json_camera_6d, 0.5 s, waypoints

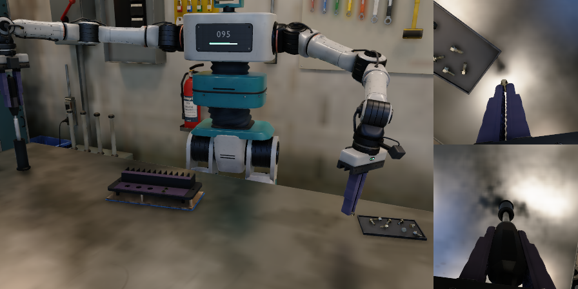R -715 -147 1317, 0 96 29, 53 -25 81, 33. L 342 167 972, -12 93 35, -82 10 -57, 4. Base. Camera 495, 0 -96 -29
{"right": {"position": [-0.715, -0.147, 1.317], "rotation": [-0.847, -0.159, 0.507, 0.531, -0.246, 0.811], "gripper": 0.033}, "left": {"position": [0.342, 0.167, 0.972], "rotation": [0.565, 0.353, -0.745, -0.815, 0.103, -0.570], "gripper": 0.004}, "base": [0.000, 0.000, 0.000]}

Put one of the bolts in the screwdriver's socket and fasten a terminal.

{"right": {"position": [-0.651, -0.190, 1.279], "rotation": [-0.915, -0.093, 0.394, 0.403, -0.287, 0.869], "gripper": 0.000}, "left": {"position": [0.258, 0.144, 1.012], "rotation": [-0.037, 0.447, -0.894, -0.944, -0.310, -0.116], "gripper": 0.000}, "base": [0.000, 0.000, 0.000]}
